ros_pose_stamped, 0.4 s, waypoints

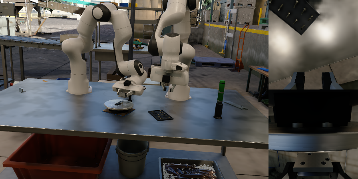R 354 -6 854, 89 -38 -25, 39 92 1, 43. L 539 248 950, 0 0 -100, 40 92 0, 25. Camera 1883 150 1309, -96 -6 -27, -7 100 4
right_pose: {position: {x: 0.3544, y: -0.0059, z: 0.8542}, orientation: {x: 0.162, y: 0.775, z: -0.118, w: 0.600}}
right_gripper: {position: 0.0428}
left_pose: {position: {x: 0.5394, y: 0.2484, z: 0.9496}, orientation: {x: -0.206, y: -0.979, z: -0.001, w: 0.001}}
left_gripper: {position: 0.0247}

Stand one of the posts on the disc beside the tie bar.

right_pose: {position: {x: 0.3446, y: -0.0019, z: 0.8358}, orientation: {x: 0.158, y: 0.761, z: -0.127, w: 0.616}}
right_gripper: {position: 0.0328}
left_pose: {position: {x: 0.5393, y: 0.2490, z: 0.9496}, orientation: {x: -0.206, y: -0.979, z: 0.000, w: 0.001}}
